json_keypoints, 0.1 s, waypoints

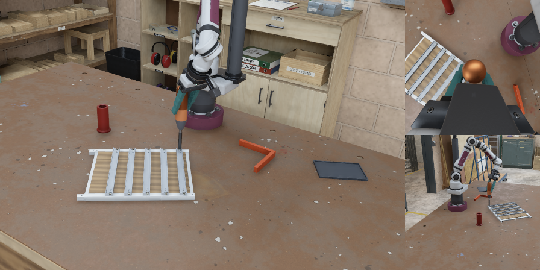R 262 85 162, -16 -43 -89, -94 35 0, 36. Camera 1260 739 690, -77 -44 -46, -52 85 6
{"arm": {"points": [281.1, 136.5, 268.5, 288.1, 74.9, 162.0, 235.2, 94.6, 162.1]}}

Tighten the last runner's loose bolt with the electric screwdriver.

{"arm": {"points": [278.3, 135.8, 268.8, 281.6, 76.2, 162.0, 237.6, 92.1, 162.1]}}
